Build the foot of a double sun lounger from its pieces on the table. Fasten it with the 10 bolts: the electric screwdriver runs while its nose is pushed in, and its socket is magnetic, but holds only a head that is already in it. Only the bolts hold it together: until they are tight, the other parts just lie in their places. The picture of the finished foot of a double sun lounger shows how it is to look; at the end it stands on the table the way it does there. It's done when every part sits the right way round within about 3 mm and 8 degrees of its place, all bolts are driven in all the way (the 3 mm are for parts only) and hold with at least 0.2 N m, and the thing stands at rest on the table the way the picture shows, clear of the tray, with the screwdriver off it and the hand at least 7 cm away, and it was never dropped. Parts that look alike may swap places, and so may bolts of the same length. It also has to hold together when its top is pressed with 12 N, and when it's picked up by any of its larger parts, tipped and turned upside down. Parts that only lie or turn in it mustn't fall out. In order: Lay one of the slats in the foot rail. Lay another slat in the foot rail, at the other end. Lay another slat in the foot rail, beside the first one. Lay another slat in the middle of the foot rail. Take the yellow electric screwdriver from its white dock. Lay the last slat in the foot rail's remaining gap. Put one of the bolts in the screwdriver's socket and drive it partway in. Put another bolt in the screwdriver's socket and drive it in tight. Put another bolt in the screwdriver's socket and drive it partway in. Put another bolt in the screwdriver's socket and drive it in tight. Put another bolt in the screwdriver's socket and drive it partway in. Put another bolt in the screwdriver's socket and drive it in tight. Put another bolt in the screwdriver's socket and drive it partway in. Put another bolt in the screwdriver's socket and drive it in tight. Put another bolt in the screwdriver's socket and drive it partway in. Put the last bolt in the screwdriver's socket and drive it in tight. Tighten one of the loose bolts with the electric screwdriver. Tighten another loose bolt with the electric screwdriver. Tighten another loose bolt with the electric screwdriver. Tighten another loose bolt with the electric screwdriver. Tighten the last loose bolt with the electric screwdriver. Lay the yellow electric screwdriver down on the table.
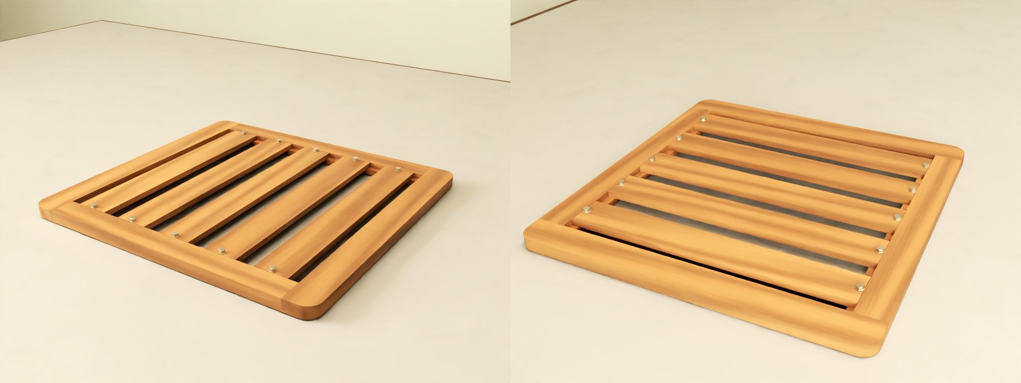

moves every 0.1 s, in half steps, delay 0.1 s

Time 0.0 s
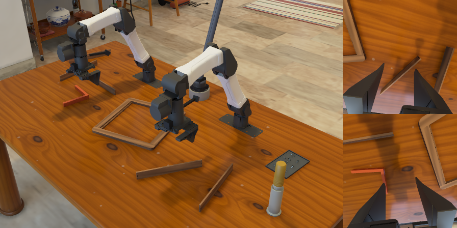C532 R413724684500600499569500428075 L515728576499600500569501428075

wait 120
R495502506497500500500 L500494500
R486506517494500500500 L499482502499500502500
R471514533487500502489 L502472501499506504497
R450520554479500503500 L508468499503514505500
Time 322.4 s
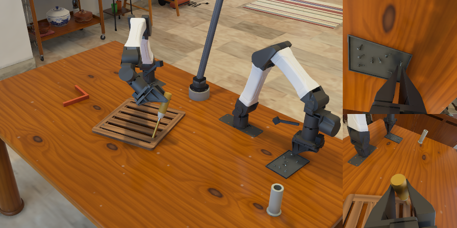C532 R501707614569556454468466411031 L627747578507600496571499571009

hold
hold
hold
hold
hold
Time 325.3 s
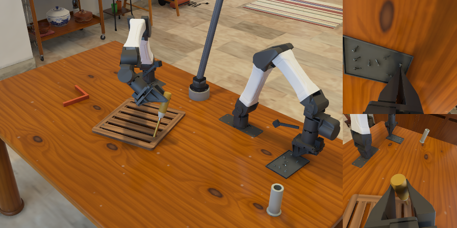C532 R499707613573555459467475409031 L627751578506600496572499570001

R470478479511500472500
R470478477510498474500
R469476475510496474500
R470476479505496476500
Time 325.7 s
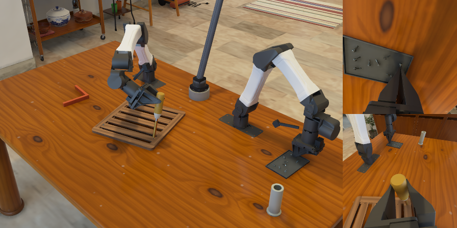C532 R493705609579547462463488408031 L627751578506600496572499570001

R477478496493496481500
R487482512483496486500
R494486513482496490500
R499486510487496494500
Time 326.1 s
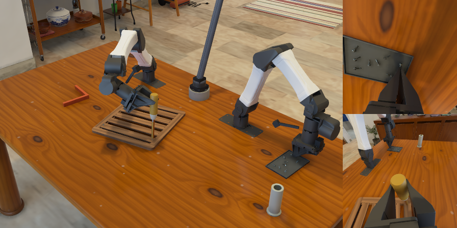C532 R488705608583541462463490408031 L627751578506600496572499570001

R500492506493496496500
R502496504497498497500
R503498505501498498500
R502500504504500498500
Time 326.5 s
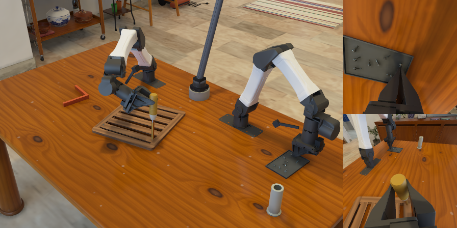C532 R488705609583540462463488408031 L627751578506600496572499570001

R497498497510500495500
R494498489515500492500
R490496484516500490500
R490496484514500491500
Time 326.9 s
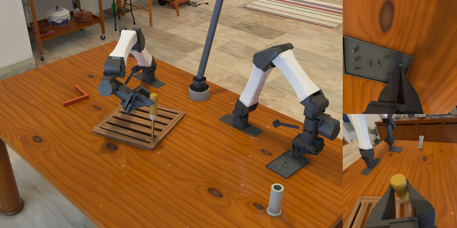C532 R488705608584540463463492407031 L627751578506600496572499570001

R490498484512500492500
R492498485
R494498492507500495500
hold
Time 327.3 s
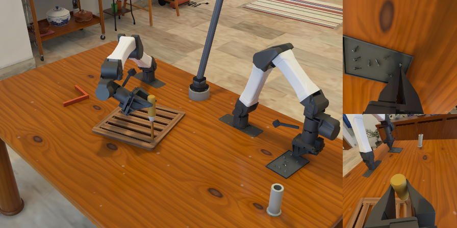C532 R486705604585540466463500407031 L627751578506600496572499570001

hold
hold
hold
hold
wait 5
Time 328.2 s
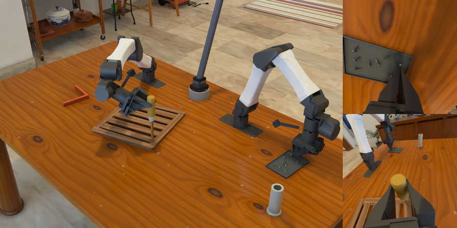C532 R486705604585540466463500407031 L627751578506600496572499570001

hold
hold
hold
hold
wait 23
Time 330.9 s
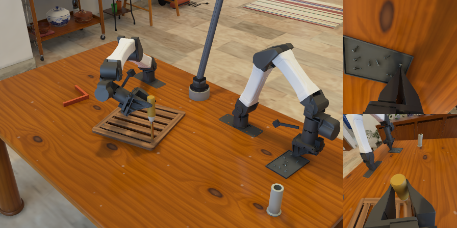C532 R486705604585540466463500407031 L627751578506600496572499570001

hold
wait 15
R499502502 L500500500
R497508500502500501500 L498492499
R496518499505502504500 L496480499
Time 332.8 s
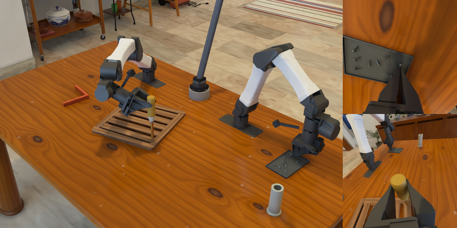C532 R486705604586540467463500407031 L627751578506600496572499570001

R493530499508504509500 L494460498497500500500
R491542498511504512500 L485450492496502502500
R491548498512506516500 L464452477495504506500
R491552498514506517500 L441466462492508509500
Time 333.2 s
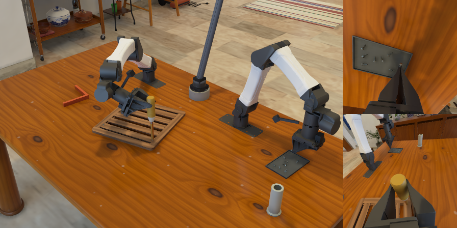C532 R486706604585540467463501407031 L625744577506600494572500569001

R490552496 L416486450491510513500
R490548496 L399502446490512515500
L383508448490514518500
L379510453491514519500
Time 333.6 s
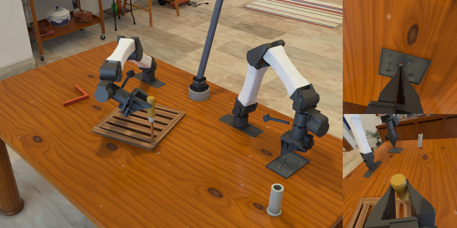C532 R486707604585540467463501407031 L606742567495599488577511562001

R490550496 L374512462493514520500
L375512470494514522500
L374508480496516523500
L374504489499516523500
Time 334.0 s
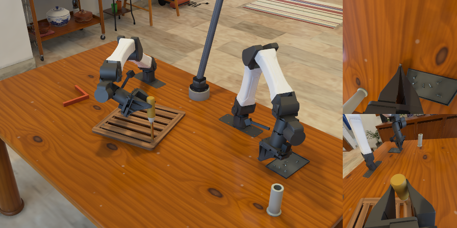C532 R486707604585540467463501407031 L583744561480597486581524554001

R489550498 L372500500502516523500
L370498509503516521500
L371498520504516522500
L376498530507516522500
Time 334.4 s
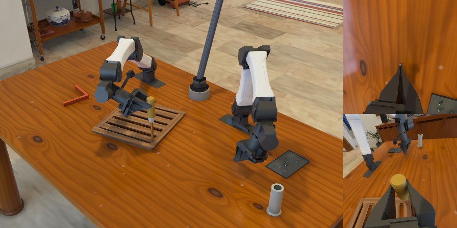C532 R486707604585540466463501407031 L559744563466594490582535546001

R490550499 L380498544509518524500
L383496555510518522500
L387492563513518522500
L391488567514518520500
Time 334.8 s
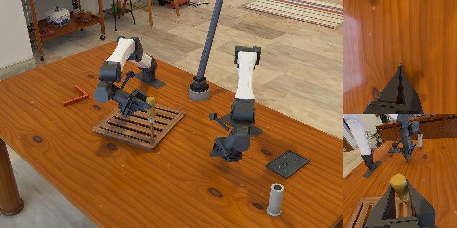C532 R486707604585540466463501407031 L537744572453588502581543539001

L397488575515520519500
L404488583518520519500
R491550498 L409488593521520516500
L416486599522520514500
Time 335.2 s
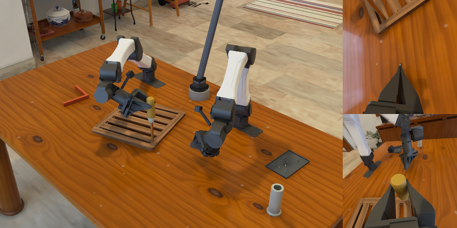C532 R486708604586540467463501407031 L519742587444581518581548534001

L425484604524522513500
L436482606524522513500
L445480609525522511500
R490548496 L459480599523520507500
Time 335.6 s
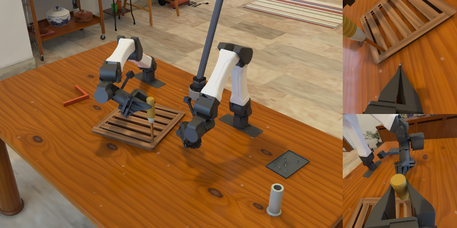C532 R486708604586540467463501407031 L507739604442574535582549530001

L470484580520516504500
L484488555513510503500
R490550496 L493492529
hold
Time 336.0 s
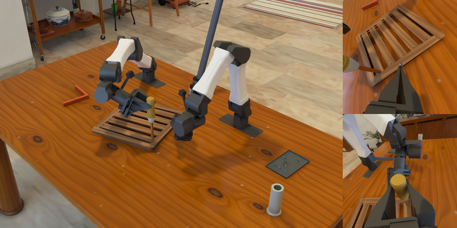C532 R486708604586540467463501407031 L502737618445568548583548528001

R491550498 L497496503502502501500
hold
hold
hold
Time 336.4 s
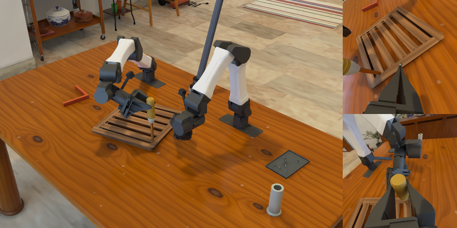C532 R486708604586540467463501407031 L502737619445568549583548527001

R489548498
hold
hold
R490550499
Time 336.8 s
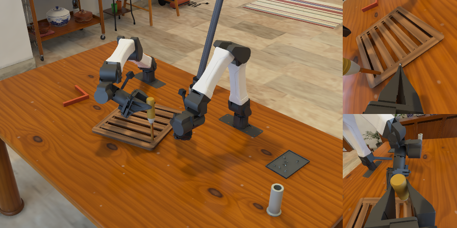C532 R485708604586540467463501407031 L502737619445568549583548527001

hold
R490550499514506520500
hold
R490548499514506517500
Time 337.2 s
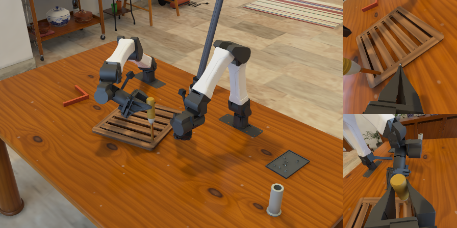C532 R486708604586540467463501407031 L502737619445568549583548527001

R493538499512506516500
R494528500508504512500
R496516499506504508500
R498506499505502504500
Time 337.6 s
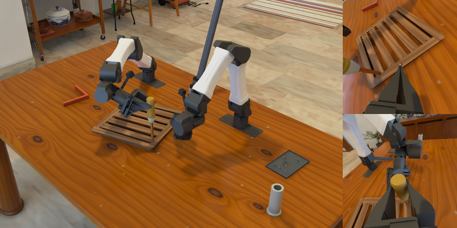C532 R486707604586538466463500407031 L502737619445568549583548527001

R498498499502500501500
R503494500500500500500
R503494500
R500494500500500500500
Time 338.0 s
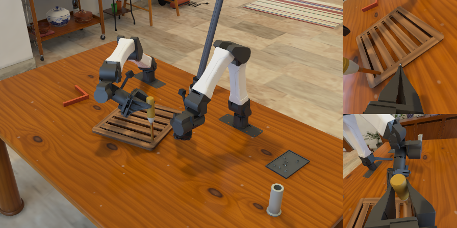C532 R486706604586538466463501407031 L502737619445568549583548527001

R500496500
hold
hold
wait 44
R502494501496500499500
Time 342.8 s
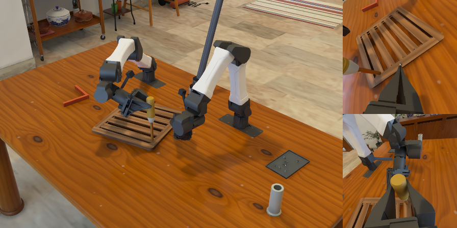C532 R486706604586539466463500407031 L502737619445568549583548527001

R502494504493500499500
R501496511487498499500
R503498524480498501500
R504500538470498503500
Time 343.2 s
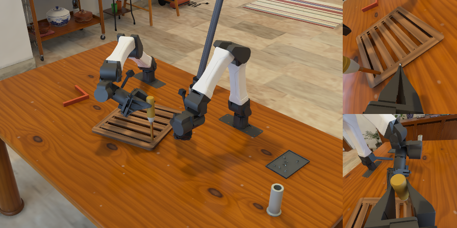C532 R486706606586537465463496407031 L502737619445568549583548527001

R506504548464498505500
R508506555459496504500
R508506558458496506500
R509504556458496506500
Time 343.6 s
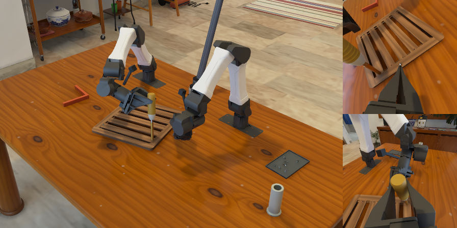C532 R487707614585531459464478409031 L502737619445568549583548527001

R508500549464496505500
R507494538472496502500
R508484528479494500500
R506470521
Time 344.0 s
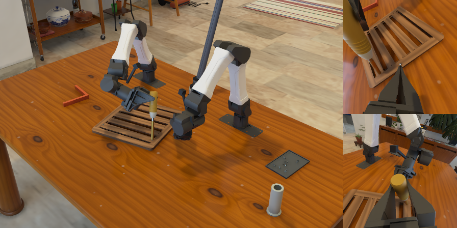C532 R488709622584527454466460415031 L502737619445568549583548527001

R507454517
R515434513496494499500
R528416511499494502500
R546404514503490505500
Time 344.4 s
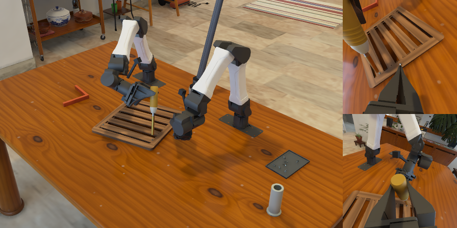C532 R490701624584528454468459415031 L502737619445568549583548527001

R565404522506488511500
R580414536509484514500
R588430545510482516500
R584456550508482515500
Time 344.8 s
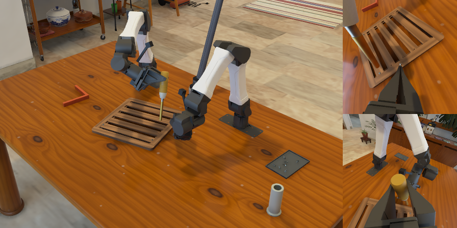C532 R504687629584540464478464409031 L502737619445568549583548527001

R571480546504484514500
R549504526501488508500
R526516507
R510516495
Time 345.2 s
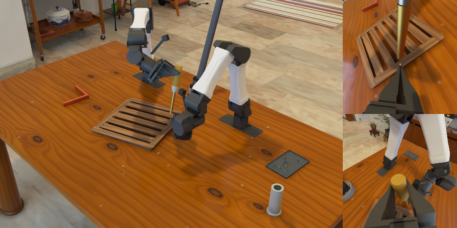C532 R513688634583549472487467406031 L502737619445568549583548527001

R502510491495498496500
R501502493
hold
hold
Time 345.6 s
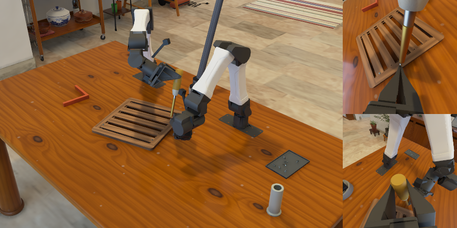C532 R513691633583549472487467406031 L502737619445568549583548527001

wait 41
R504494495
R505498491495500496500
R502500489 L500498503
R502500489
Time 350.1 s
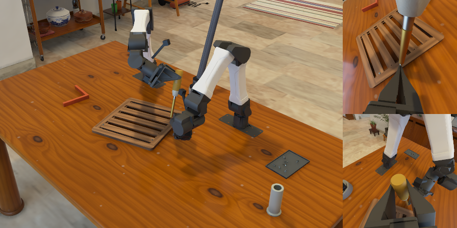C532 R513692633582549471487467407031 L502737619445568549583548527001

R501500490494498498500 L500496506504500501500
R499500492494500500500 L499494507506500502500
R498502496 L499492510
R496506499497502500500 L499490510509500502500
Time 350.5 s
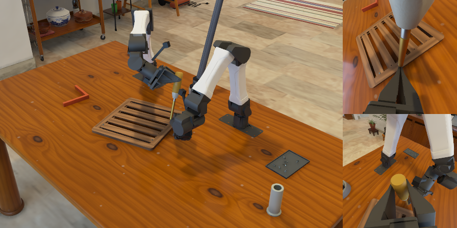C532 R513693631582549471487467407031 L502737619445567549583548527001

R496508502502502501500 L499486510
R495506503 L496484510510500504500
R492512522490496502500
R489520543473488500500
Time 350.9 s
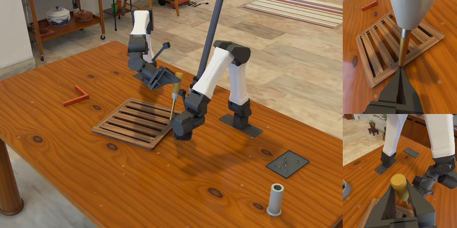C532 R513694632582549471486467406031 L502737619445568549583548527001

R485528556462484501500 L498484511
R483530559457482500500
R482532554455482500500 L499484513
R485534548455482500500 L499486513
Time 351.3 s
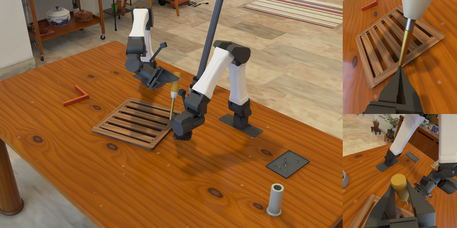C532 R510699643586541469496445417031 L502737619445568549583548527001

R488524532465488501500
R494512513
hold
hold
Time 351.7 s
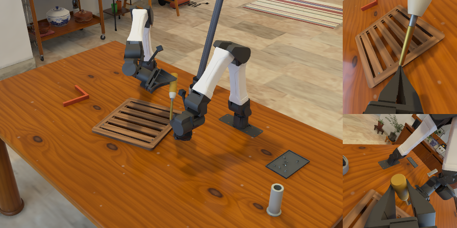C532 R509703648588536469502432426031 L502737619445568548583548527001

L499482513513502503500
hold
hold
hold
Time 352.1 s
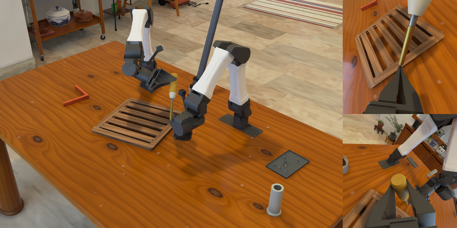C532 R509703648588536469502432427031 L502737619445568549584548527001

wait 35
R498498493492500503500 L500480516514500505500
R495504488489502506500 L502472523519502506500
R490510481485506511500 L502462531526502507500
R485518474486508517500 L503452540533502508500
R484522473486510519500 L503448542536502507500
L503454540
R490512478488506511500 L503468530524504505500
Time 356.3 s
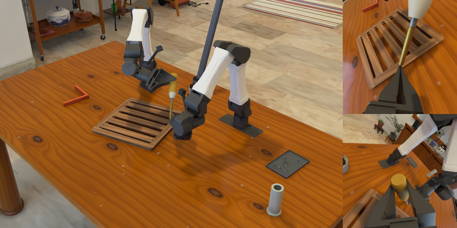C532 R508704648587537468502431427031 L502736620445566551583548529001

R495500488490502505500 L502482515513502503500
R498492493492500501500 L501490508507500501500
R500490497491498498500 L499494504504500501500
R501488498493498496500 L500498503503500500500
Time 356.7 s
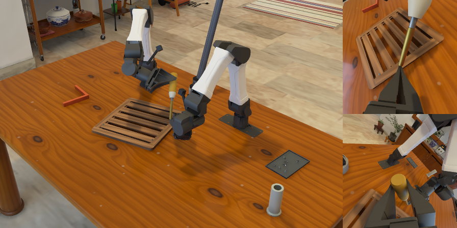C532 R508703649588535468501432427031 L502737619445567550583548528001

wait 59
L502496501
L502496501504500501514
L503496503504500501512
hold
R500488500
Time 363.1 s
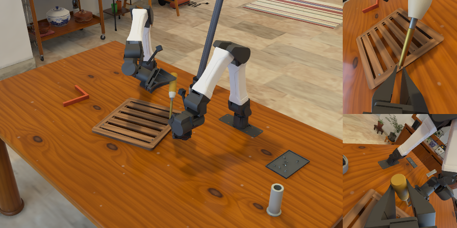C532 R508703648588535468501431427031 L502736619444566550583548529014

L503496500500502500500
R502488504495496496500 L507492492
R502486510497496495500 L514486481498500499500
R497478516501496493500 L523478464495496496500
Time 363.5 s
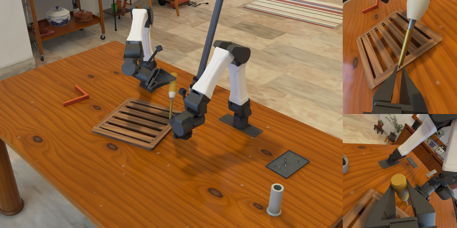C532 R508703649588535469501432427031 L503735618445567550583548528013

R487472515508498494500 L530476447495488490500
R469468505521504494500 L536482425496474483500
R447468491530516497500 L543494408500460476500
R422476477530534499500 L548504396501448472500
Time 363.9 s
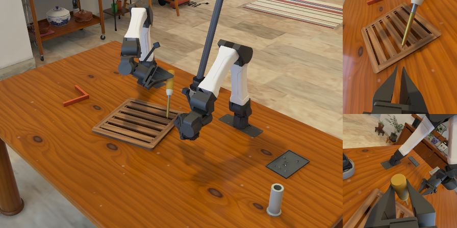C532 R503700650587539470498442418031 L510732605445573541583540539013

R403482471526548501500 L555512389504440469500
R395490472520556501500 L563516388505436470500
R388494476516560500500 L572518393505434470500
R383492483511562499500 L581518401508434470500
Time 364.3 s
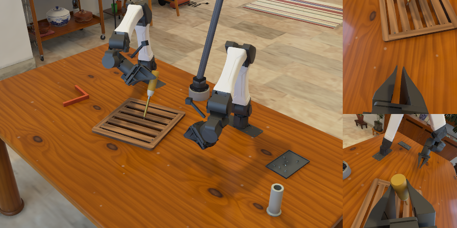C532 R483700645571549449469457415031 L521734584448583520566525571013

R380490491508562499500 L587516409507434471500
R382492498505560497500 L596516417508436473500
R392500502504554495500 L605518425507436474500
R419508504501540496500 L610516434508436475500
